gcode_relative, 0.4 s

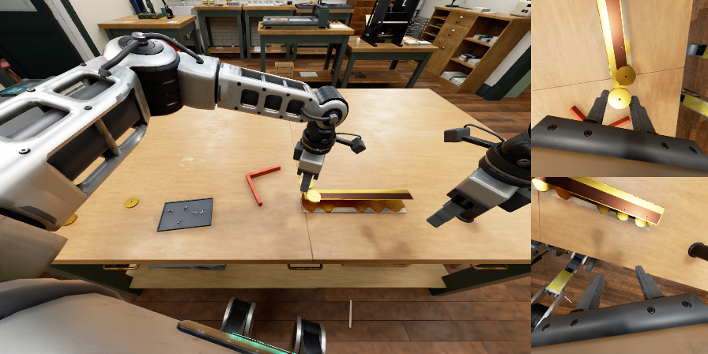R 385 -290 157, 0 0 -100, 70 -71 0, 56. L 448 -15 107, 0 1 -100, -99 14 0, 38. Base. Head 14 48. Camera 116 19 473, 65 16 -74, 24 -97 0

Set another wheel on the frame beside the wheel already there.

T2 G91 G1 X7.2 Y-49.1 Z-11.9 A0.1 B-0.2 C-6.8 S27.7
